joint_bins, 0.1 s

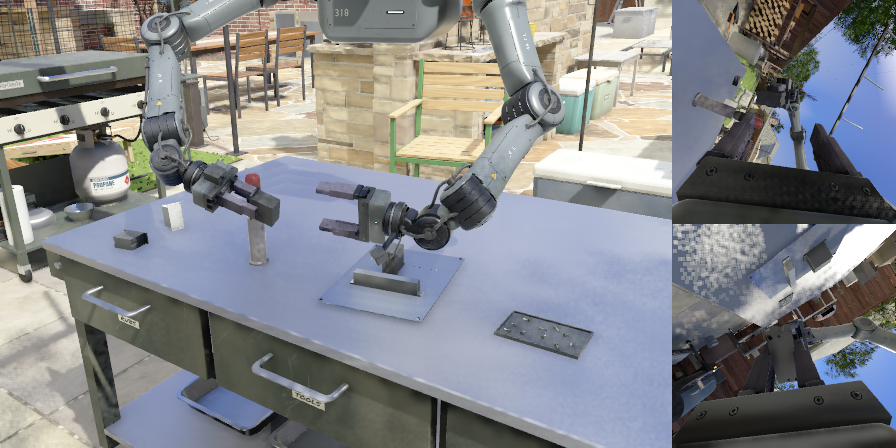R joints 63 38 -106 74 -9 48 69, 490 -63 192, -10 94 -32, -93 3 38, 29. L joints 22 29 -35 64 -61 47 -72, 476 85 204, 14 -99 9, 29 13 95, 78. Torso joints 540. Base. Camera 1455 645 601, -82 -45 -36, -47 88 -3

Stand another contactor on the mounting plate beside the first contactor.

123 121 133 119 135 136 123 38 138 122 116 114 130 137 122 211 128 128 128 128
